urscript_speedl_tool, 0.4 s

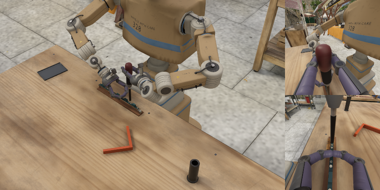R -104 1122 1231, 64 50 -58, -67 0 -75, 0, tips 0 -6 130, 0 5 130. L -64 937 1229, -38 13 91, 92 -2 39, 13, tips 0 -7 150, 0 -37 157. Base. Camera 1178, -1 67 74, 100 1 0

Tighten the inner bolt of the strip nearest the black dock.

speedl(in_tool([0.000, 0.000, 0.000, 0.00, 0.00, 0.00]), a=5) # right
rq_move(255) # right
set_thumb([0.000, 0.000, 0.000]) # right
set_index([0.000, 0.000, 0.000]) # right
speedl(in_tool([-0.032, 0.004, -0.002, -0.06, 0.02, 0.00]), a=5) # left
rq_move(255) # left
set_thumb([0.000, 0.000, 0.000]) # left
set_index([0.000, 0.000, 0.000]) # left
set_base([0.000, 0.000, 0.000])
